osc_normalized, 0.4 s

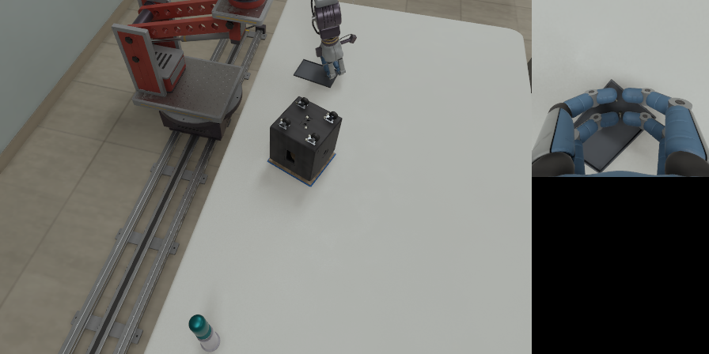R 716 -277 19, 19 11 -97, 52 -85 0, 6, tips 19 -11 130, 18 11 130, -18 11 130, -18 -11 130. Base. Camera 770 -1397 1001, -15 52 -84, 96 27 0

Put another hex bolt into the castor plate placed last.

[0.000, 0.000, -0.026, 0.000, 0.000, 0.000, 0.89, 0.000, 0.000, 0.000, 0.000, 0.000, 0.000, 0.000, 0.000, 0.000, 0.000, 0.000, 0.000, 0.000, 0.000, 0.000]
